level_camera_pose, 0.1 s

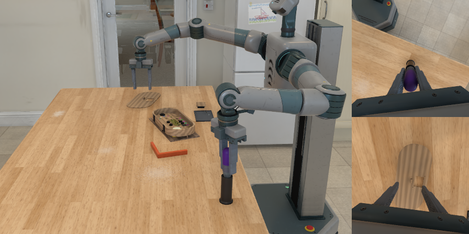R -201 720 2336, 2 100 -3, 97 -3 -23, 80. L 171 672 1254, 5 100 3, 53 0 -85, 34. Base. Camera 1562, 0 36 93, 100 1 0
R450680834502600497597497477080 L543668564505600503553500415034 B500500500

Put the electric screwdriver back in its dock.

L542668564505600503553500415024
